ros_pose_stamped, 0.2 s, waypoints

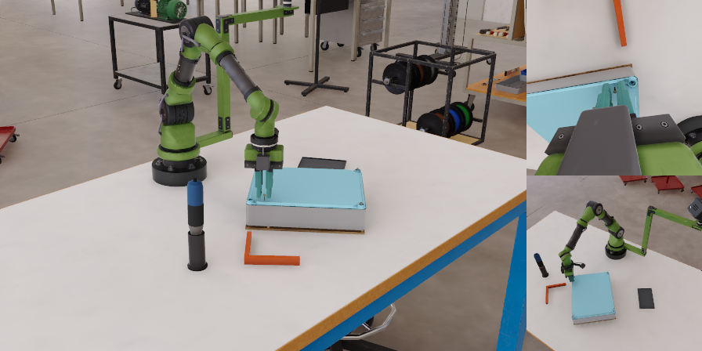R 436 -65 107, 0 0 -100, -76 -65 0, 14. Camera 1523 -1155 803, -65 65 -39, 71 71 0
pose: {position: {x: 0.4358, y: -0.0650, z: 0.1071}, orientation: {x: 0.908, y: -0.420, z: 0.000, w: 0.000}}
gripper: {position: 0.0142}

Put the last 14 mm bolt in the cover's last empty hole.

pose: {position: {x: 0.4358, y: -0.0651, z: 0.1070}, orientation: {x: 0.908, y: -0.420, z: 0.000, w: 0.001}}
gripper: {position: 0.0112}
